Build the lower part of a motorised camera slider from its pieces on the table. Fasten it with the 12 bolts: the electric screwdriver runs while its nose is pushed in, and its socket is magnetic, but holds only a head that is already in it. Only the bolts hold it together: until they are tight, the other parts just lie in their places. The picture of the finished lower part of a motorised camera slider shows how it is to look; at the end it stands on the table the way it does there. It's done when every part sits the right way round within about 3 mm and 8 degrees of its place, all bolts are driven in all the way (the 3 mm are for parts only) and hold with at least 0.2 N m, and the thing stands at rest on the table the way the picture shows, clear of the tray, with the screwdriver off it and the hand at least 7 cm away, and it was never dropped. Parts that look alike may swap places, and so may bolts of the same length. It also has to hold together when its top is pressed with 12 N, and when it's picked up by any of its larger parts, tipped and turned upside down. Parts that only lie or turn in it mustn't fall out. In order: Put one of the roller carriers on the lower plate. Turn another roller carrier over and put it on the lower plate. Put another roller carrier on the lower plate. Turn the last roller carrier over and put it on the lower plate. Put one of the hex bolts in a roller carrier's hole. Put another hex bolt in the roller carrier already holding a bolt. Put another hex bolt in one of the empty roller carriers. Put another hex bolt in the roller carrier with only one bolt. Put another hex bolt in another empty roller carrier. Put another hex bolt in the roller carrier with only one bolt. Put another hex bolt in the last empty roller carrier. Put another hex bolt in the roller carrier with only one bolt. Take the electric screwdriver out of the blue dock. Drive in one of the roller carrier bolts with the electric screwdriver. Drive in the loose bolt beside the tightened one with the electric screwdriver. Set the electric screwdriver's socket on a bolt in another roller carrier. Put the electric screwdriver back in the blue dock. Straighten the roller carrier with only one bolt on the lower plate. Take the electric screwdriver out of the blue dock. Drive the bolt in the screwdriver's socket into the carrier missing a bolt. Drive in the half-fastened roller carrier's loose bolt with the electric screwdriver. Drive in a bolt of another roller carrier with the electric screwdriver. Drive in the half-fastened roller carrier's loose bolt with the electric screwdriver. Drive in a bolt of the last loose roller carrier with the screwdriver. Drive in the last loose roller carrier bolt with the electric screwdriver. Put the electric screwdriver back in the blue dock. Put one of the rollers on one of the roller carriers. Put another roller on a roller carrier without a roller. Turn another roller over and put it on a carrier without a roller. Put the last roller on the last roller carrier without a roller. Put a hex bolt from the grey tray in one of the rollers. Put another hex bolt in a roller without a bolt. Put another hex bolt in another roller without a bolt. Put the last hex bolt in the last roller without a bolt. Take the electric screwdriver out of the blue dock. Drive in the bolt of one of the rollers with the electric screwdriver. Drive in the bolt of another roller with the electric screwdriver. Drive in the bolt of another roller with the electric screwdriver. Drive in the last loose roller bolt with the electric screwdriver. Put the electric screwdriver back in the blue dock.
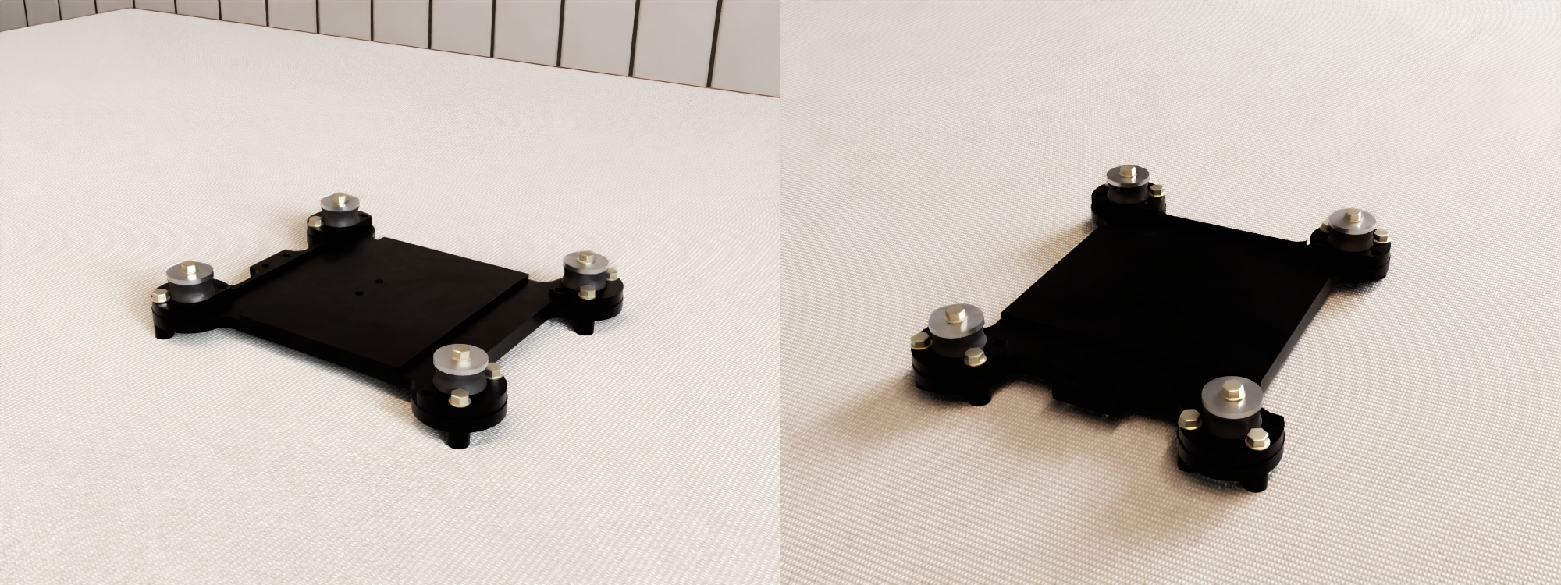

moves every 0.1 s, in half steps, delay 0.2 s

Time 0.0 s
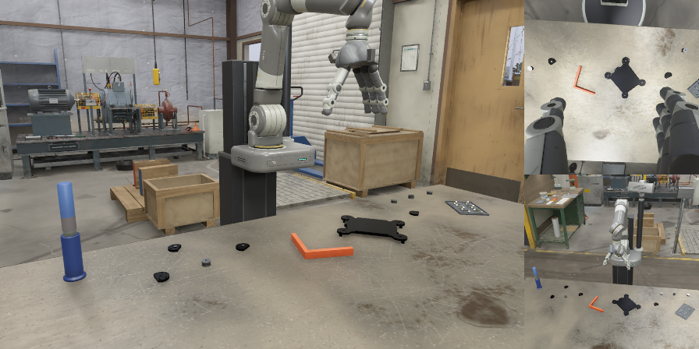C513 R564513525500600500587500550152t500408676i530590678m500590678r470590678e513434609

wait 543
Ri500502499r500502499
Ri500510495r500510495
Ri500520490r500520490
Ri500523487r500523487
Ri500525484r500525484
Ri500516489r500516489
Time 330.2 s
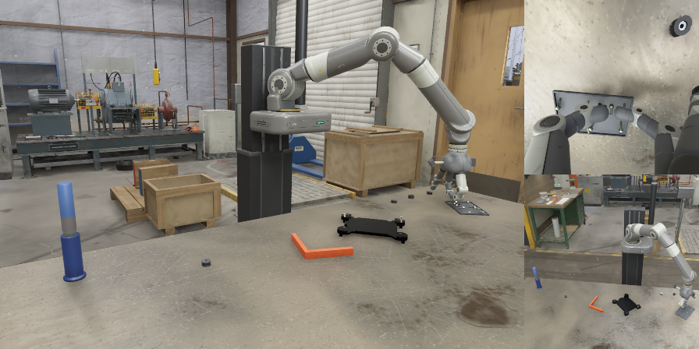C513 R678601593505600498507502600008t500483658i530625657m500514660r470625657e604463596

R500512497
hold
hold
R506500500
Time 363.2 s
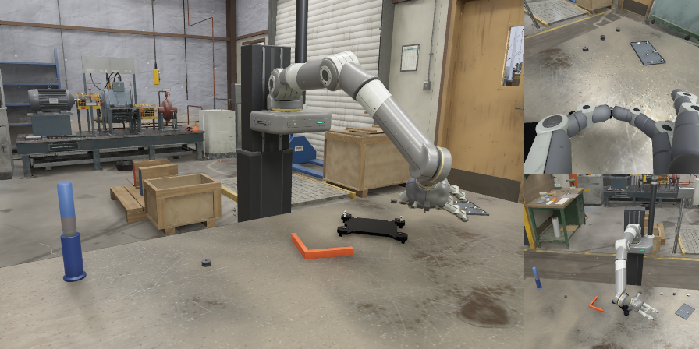C513 R624589531536560571591495458001t500486658i530605671m500511660r470606670e556489549

R452514459514538486500
R453516463512536487500
R456514464511536485500
R456516464510536484500
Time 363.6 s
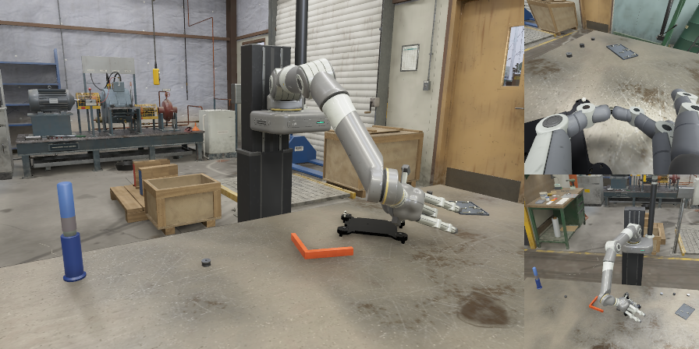C513 R613591521564545563572494431001t500486658i530605671m500511660r470606670e538494544

R463514468510530487500
R473508481507520489500
R487504490502512493500
hold
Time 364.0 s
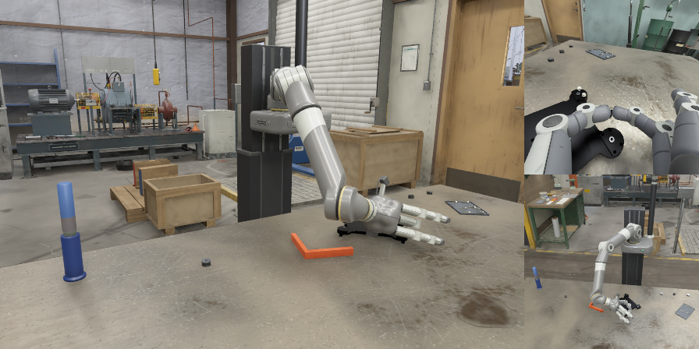C513 R604594512582532547552494415001t500486658i530605671m500511660r470606670e523500543

hold
hold
hold
hold
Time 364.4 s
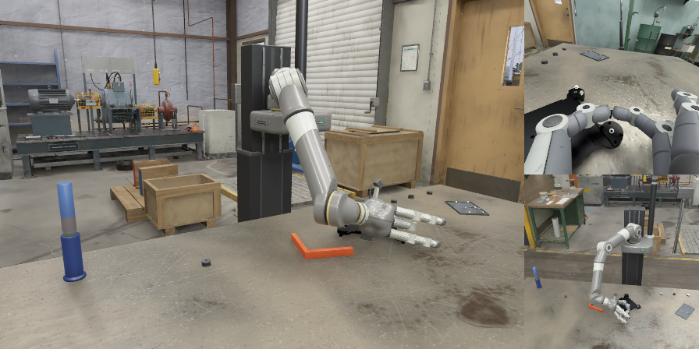C513 R603594511585530543547493412001t500486658i530605671m500511660r470606670e519501544

hold
hold
R500500500
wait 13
R500502500
R499506498
R496508498
R496508498
hold
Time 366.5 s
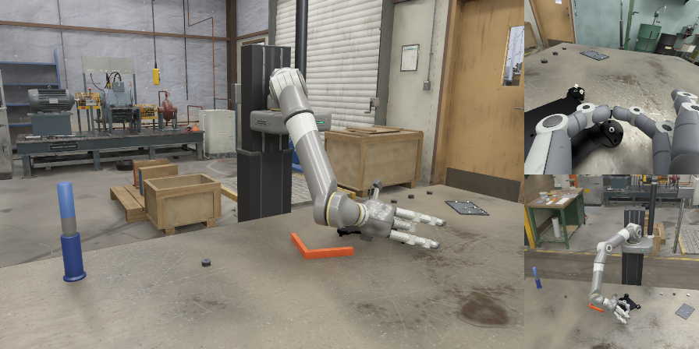C513 R602595511585530543547493412001t500486658i530605671m500511660r470606670e520502544

R500502500
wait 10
R500502500
R500508500
R500512500
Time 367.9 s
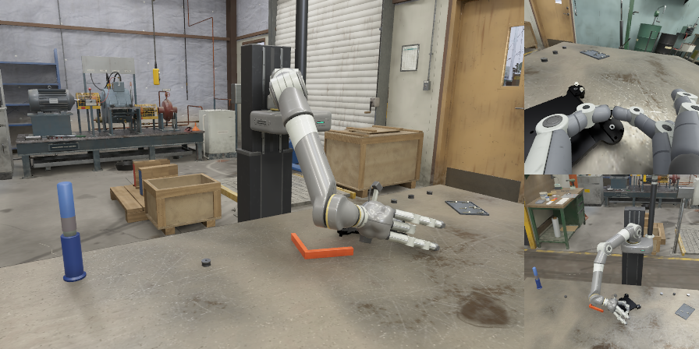C513 R602596511585530543547493412001t500486658i530605671m500511660r470606670e520503544

hold
hold
hold
hold
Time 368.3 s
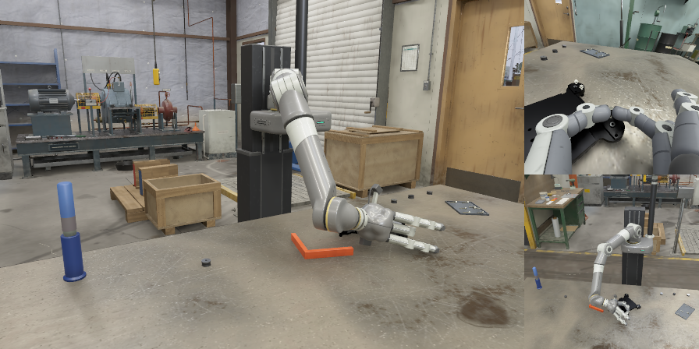C513 R602598511585530543547493412001t500486658i530605671m500511660r470606670e520505544

hold
hold
Rt500501499m500498499
Rt500499500m500501500
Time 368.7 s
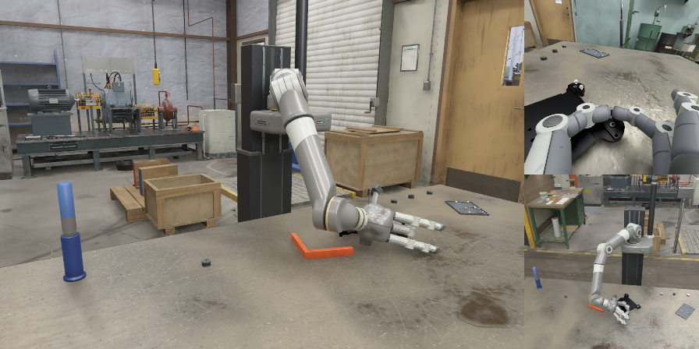C513 R602598511585530543547493412001t500486658i530605671m500511660r470606670e520505544

Rt500498500m500502500
Rt500496500m500504500
Rt500495500i500506496m500505500r500506496
Ri500512491r500512492
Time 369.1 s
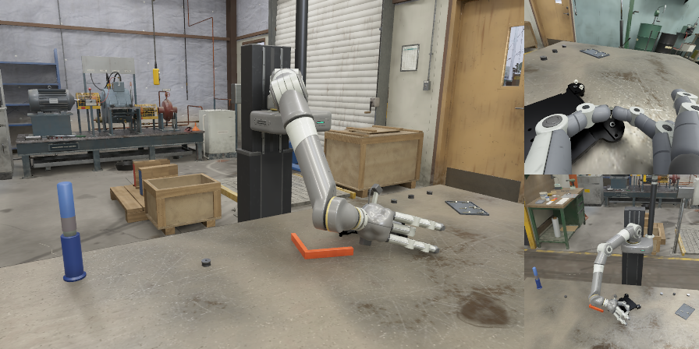C513 R602598511585530543547493412003t500485658i530605671m500512660r470606670e520505544

Ri500515489r500515490
Ri500513491r500512491
Ri500508494r500508494
Ri500505496
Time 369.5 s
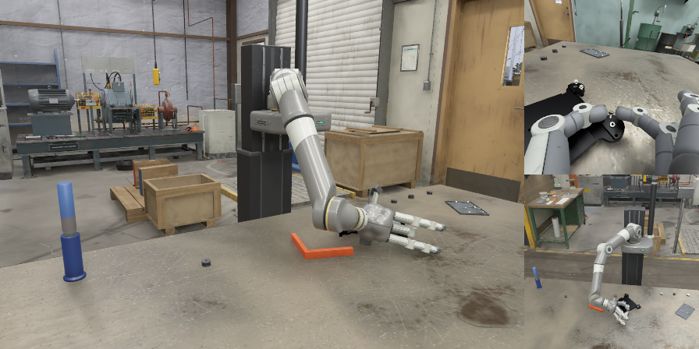C513 R602598511585530543547493412012t500481658i530618662m500516660r470618662e520505544

Rr500503498
hold
hold
Rr500501499
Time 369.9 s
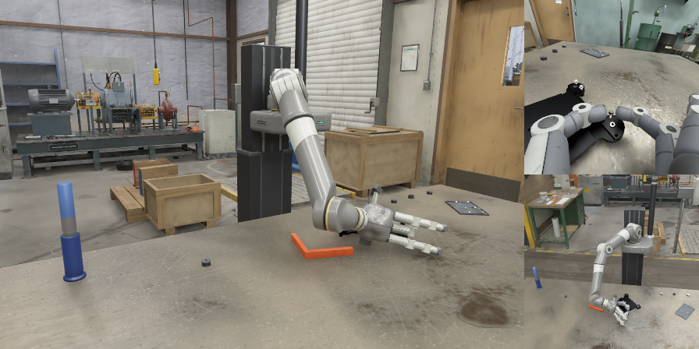C513 R602598511585530543547493412012t500481658i530624657m500516660r470623658e520505544

hold
hold
Rr500502498
hold
hold
hold
Rt500501500
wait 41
R500498500
R500486500
R503470503500502503500
R520460514496504508500
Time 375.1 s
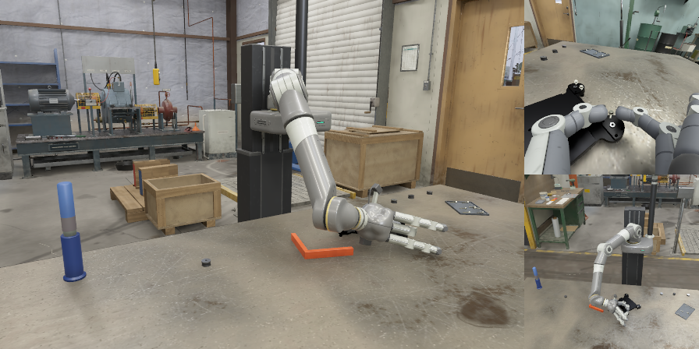C513 R602598511585530543547493412011t500482658i530624657m500516660r470623659e520504544

R543456529492508515500
R566462544489514525500
R576470553488518529500m500499499r500502498
R580476558487518532500t500502499i500498501m500496498r500501499
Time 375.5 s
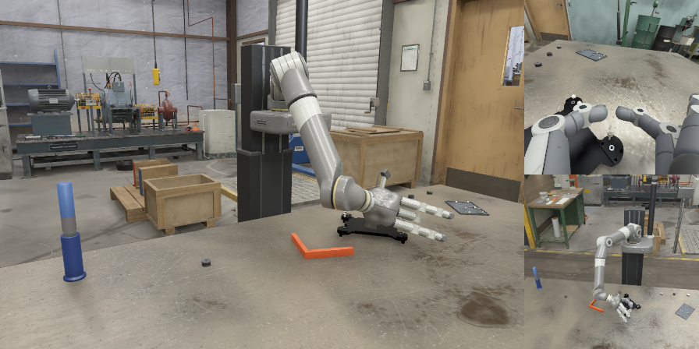C513 R611588516584541535541494409011t500482658i530624657m500516660r470623659e522482545

R580480558487518534500t500504498i500494505m500493497r500497502
R582486557487516534500t500505497i500493506m500492496r500493505
R583490555488518536500t500501500i500503498m500501501r500505496
R585494554490518535500t500499501r500505496
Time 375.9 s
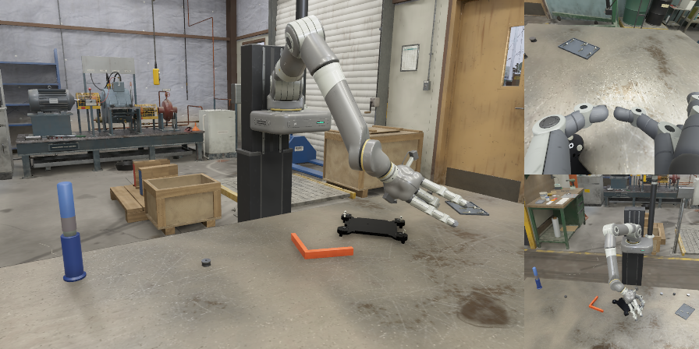C513 R629585528575563520530494405003t500484657i530620661m500510658r470616664e536459552

R582496554492516533500m500505503
R571496544493514529500r500505496e602458565
R559496536494512524500r500504496e590470563
R553498531495512522500e592476569
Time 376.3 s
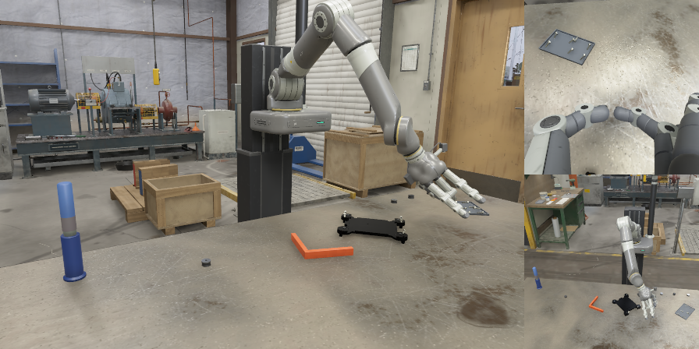C513 R646584540559581507519495402007t500484658i530624658m500514660r470621660e558447565

R552500534495510522500r500504496e594482577
R551500533497510521500
R547500531497510521500e593496592
R549500530496510519500
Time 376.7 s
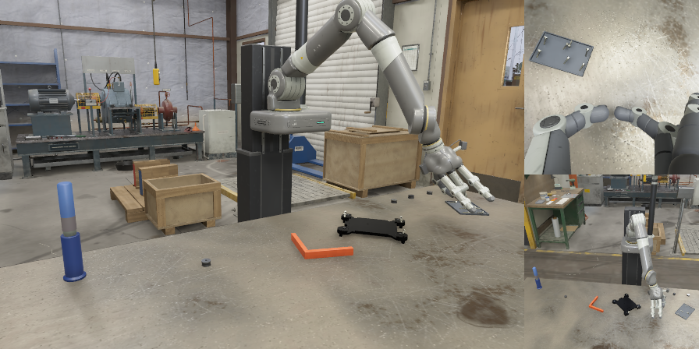C513 R656585546547588502512495401007t500484658i530624658m500514660r470621661e573443576

R553508531497510521500e585520591
R557512536497510524500r500505496e581534586
R559516536498512525500e577548582
R568524540499514530500r500503497
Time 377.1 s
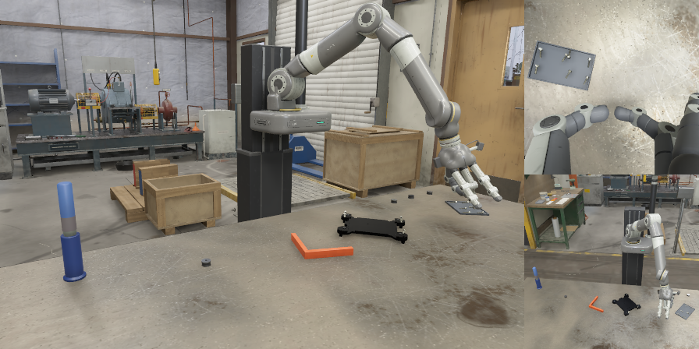C513 R667585553533594497504495400007t500484658i530624658m500514660r470622660e592445595

R574530545500516531500e580598579
R571532547499514530500
R558530538499512527500
R538520526501508517500
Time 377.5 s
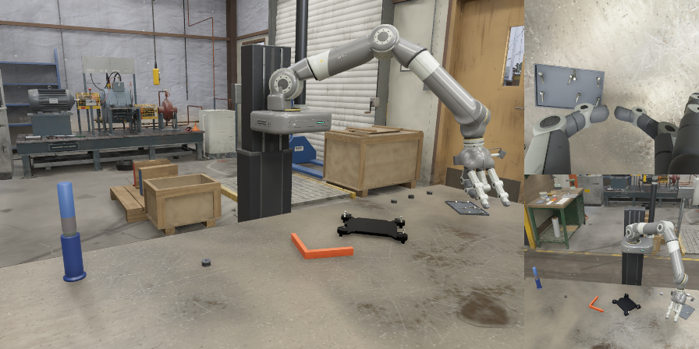C513 R684592563508600495493495400007t500484658i530624658m500514660r470625657e613466615

R521512516501504507500
hold
R501500502500500500500
hold
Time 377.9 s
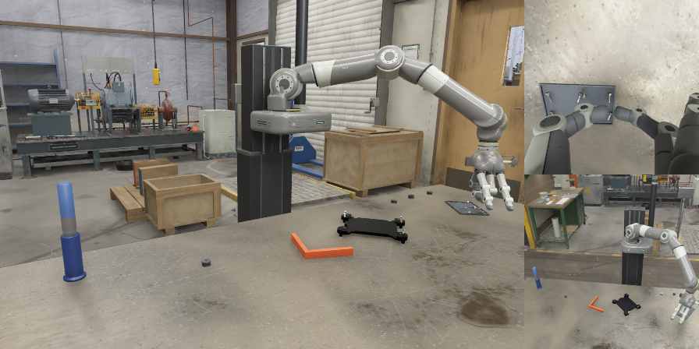C513 R689595567500600495489495401007t500484658i530624658m500514660r470625657e617478618

hold
hold
R500500500
hold
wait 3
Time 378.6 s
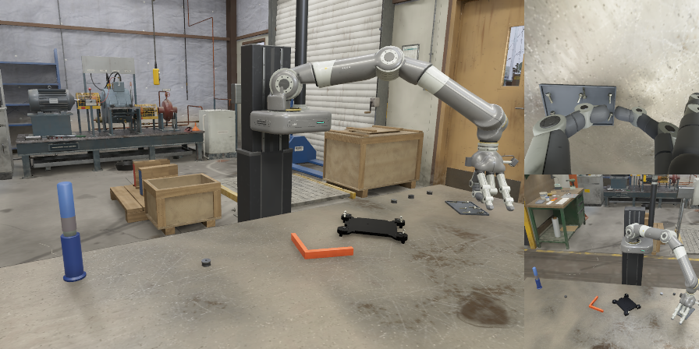C513 R689595567500600495489495401007t500484658i530624658m500514660r470625657e617478618

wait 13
R503508500500498500500
R507520499
R509530498500498500500
R507532499500496500500
R506526500
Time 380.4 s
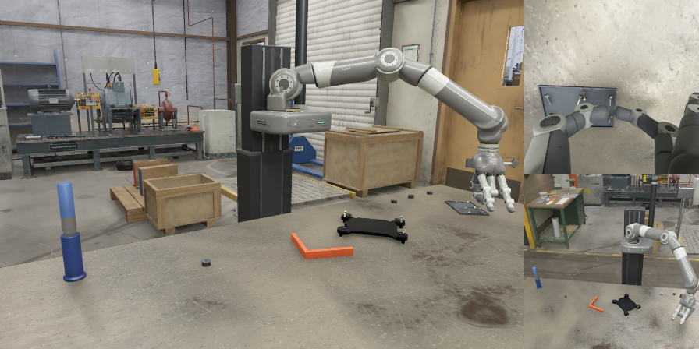C513 R690598567500600495490495401007t500484658i530624658m500514660r470625656e617483616

R503520500
R500516500
R500514500
hold
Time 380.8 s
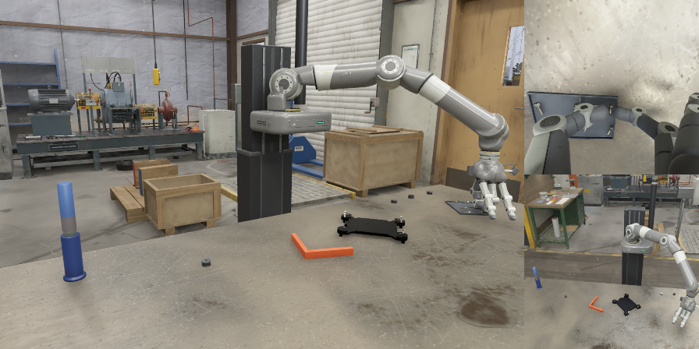C513 R691603567499600495492495400007t500484658i530624658m500514660r470625656e618487616

R500502500
hold
hold
Rt500502500m500498501
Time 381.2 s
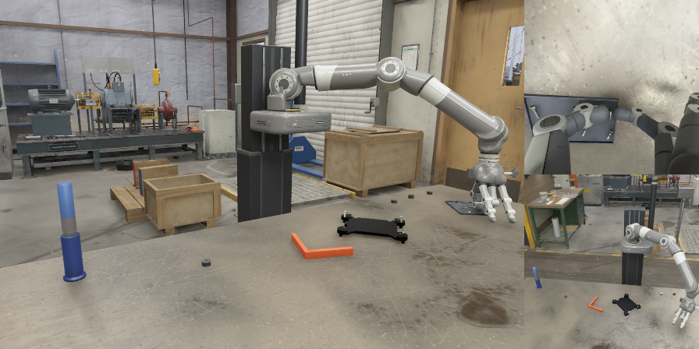C513 R691605567500600495492495400007t500484658i530624658m500514660r470625656e618488615

Rt500505500m500496500
hold
Rt500504500m500495500
Rt500500499m500499500r500499501
Ri500498501m500498499r500496504
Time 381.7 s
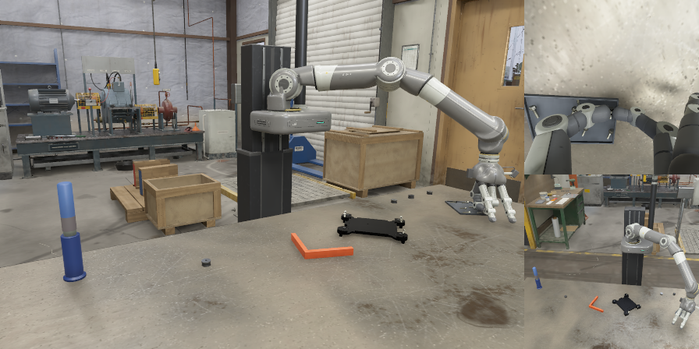C513 R691605567500600495492495400002t500486658i530624658m500512660r470625656e618488615

Ri500497503r500493506
Rt500501499i500497503m500498499
Ri500499501r500497502
Rr500497502
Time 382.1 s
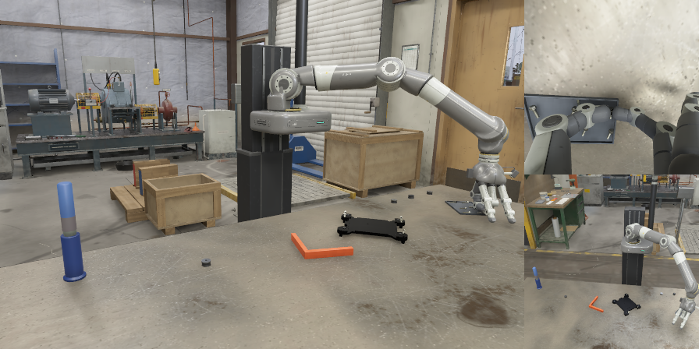C513 R691605567500600495492495400002t500486658i530620662m500511659r470620661e618488615

Rr500497502
hold
Rr500498502
hold
Rr500499501
hold
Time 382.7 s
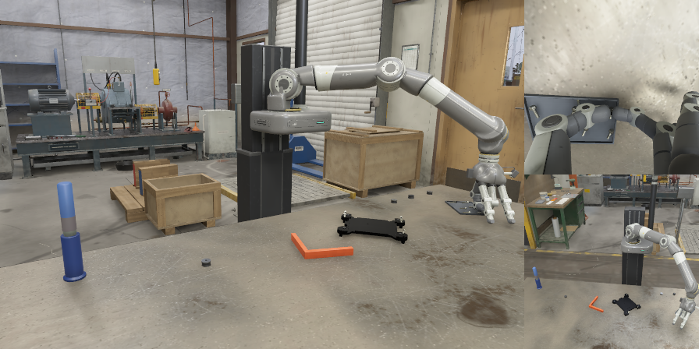C513 R691605567500600495492495400002t500486658i530619662m500511659r470615665e618488615

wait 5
R500496500t500503499i500499501m500497499r500499501
R500482500i500497502r500497502
R494466492500498497500i500496503m500496499r500496503
R475454479499496490500
R454456468499492483500i500495504m500496498r500497502
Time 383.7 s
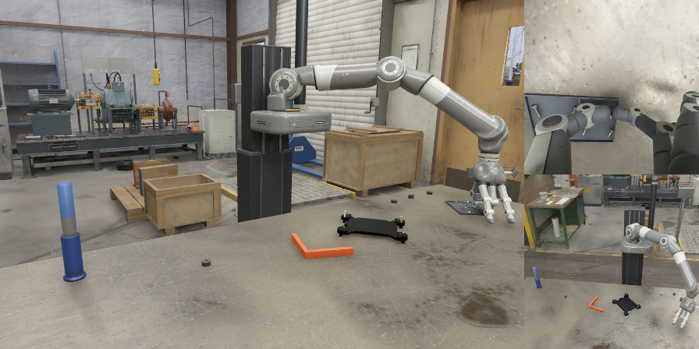C513 R691602567500600495492495400002t500486658i530617664m500512660r470613666e617484616

R442462462499488477500
R433470457499488474500
R427472451501486473500i500500499r500498501e432408429
R422474448501486470500e422424414
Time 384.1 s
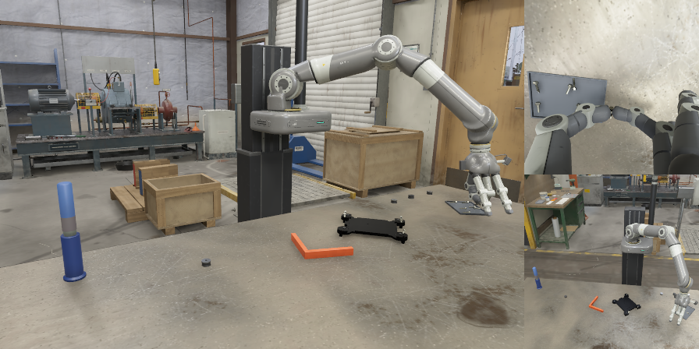C513 R683594561512599494497495400002t500486658i530613667m500511660r470610669e612466613

R427482451502488472500r500498501e420444411
R438490458503488476500r500498501e420468408
R445496460503488479500r500498501e417484408
R445498460503490479500e411494407
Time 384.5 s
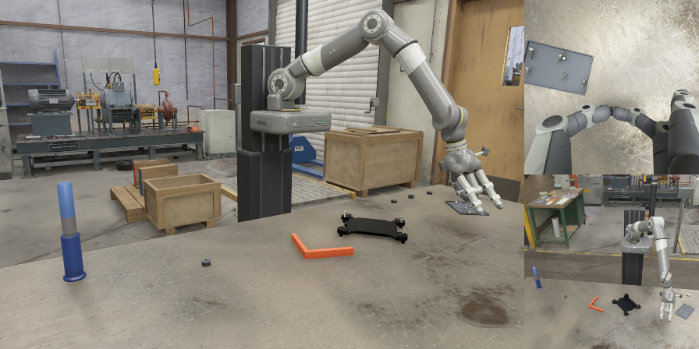C513 R666588549536593497508494400002t500486658i530608670m500511660r470607670e591447590

R442498462505490478500e408502410
R443500464505488478500e409510417
R438502458505488475500e409520423
R430504452508486472500e414528432
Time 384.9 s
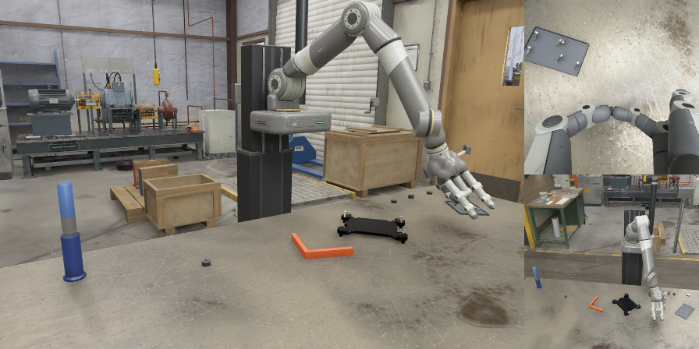C513 R653588541550587502515494401002t500486658i530608670m500511660r470606671e571447572

R422502445508484469500e413538434
R420502442508484467500
R421504444511484467500
R424508444511484470500
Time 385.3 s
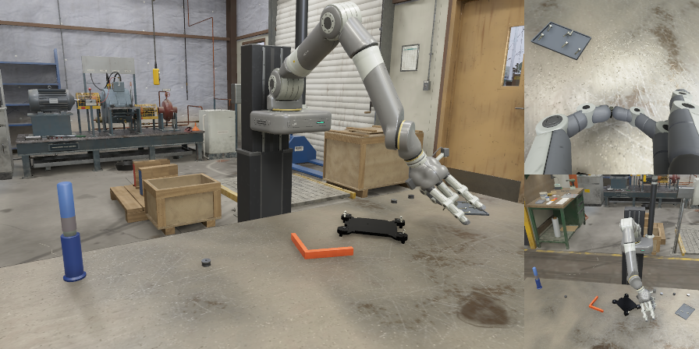C513 R640588532564576511524494403002t500486658i530608670m500511660r470606671e557451561

R432512450511486473500
R436514455511488475500e446578464
R441514458510488478500
R445514463509488479500
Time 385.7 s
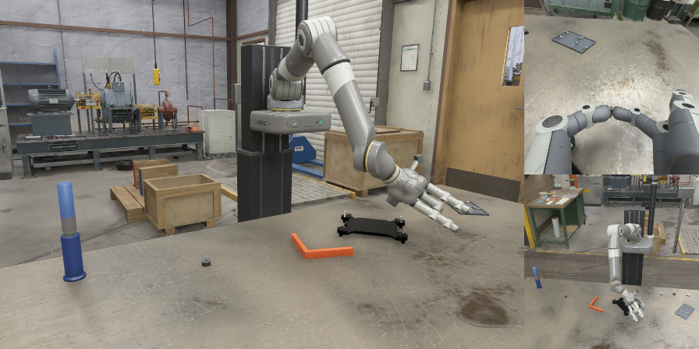C513 R622589520578557524534493406002t500486658i530608670m500511660r470606671e536469548

R450516466510490481500
R455518465509490482500
R456518466509490482500
R456516469510492484500
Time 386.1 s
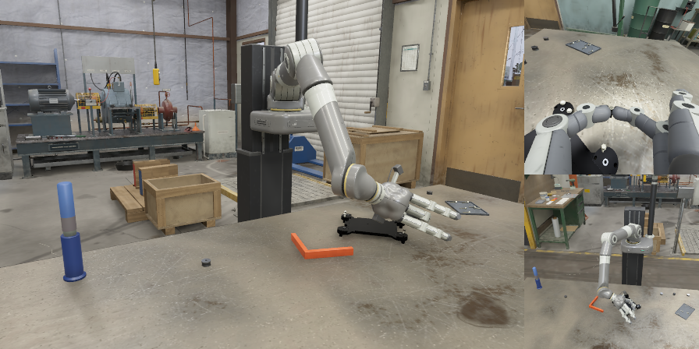C513 R612591512583544533540493409001t500486658i530608670m500511660r470606671e529482545

R462514474507492486500
R475510482505494490500
R488506492503498495500
hold
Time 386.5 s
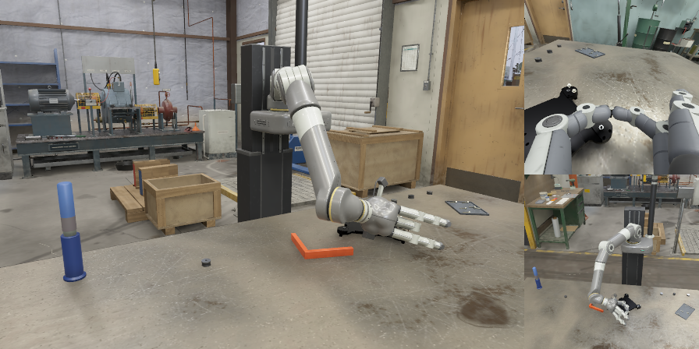C513 R603594506585532541546493411001t500486658i530608670m500511660r470606671e524500543

R500500500
hold
hold
hold
hold
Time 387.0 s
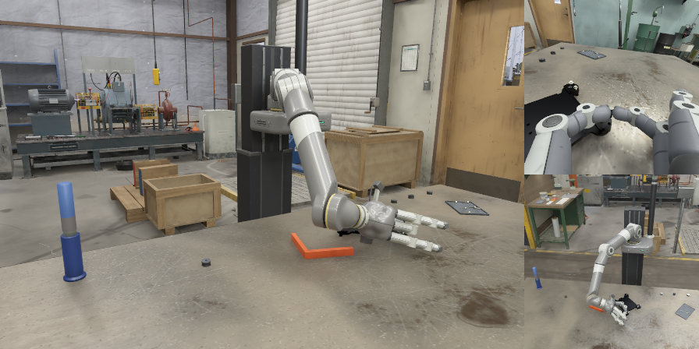C513 R601594505585530543546493412001t500486658i530608670m500511660r470606671e524505544

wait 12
Rm500496498
hold
R497502500
R495506497
R493508498
R493508498
hold
hold
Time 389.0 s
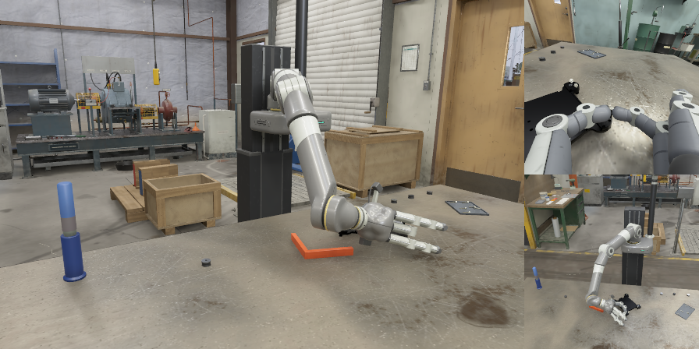C513 R600596504585530543546493412001t500486658i530608670m500511660r470606671e523507544

R500500500
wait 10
R498498501t500502499
hold
hold
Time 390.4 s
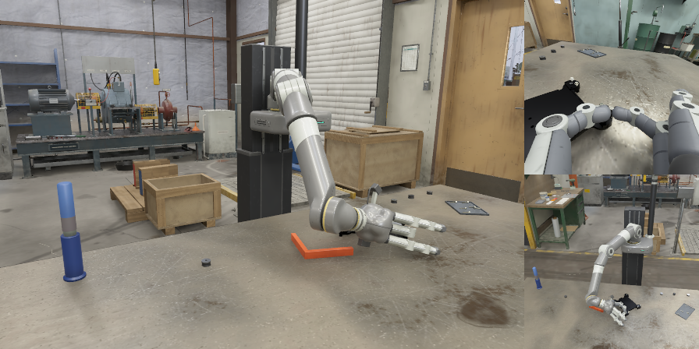C513 R599596504585530543546493412001t500486658i530608670m500511660r470606671e523507544

hold
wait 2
R500502500
R500510500
R500512500
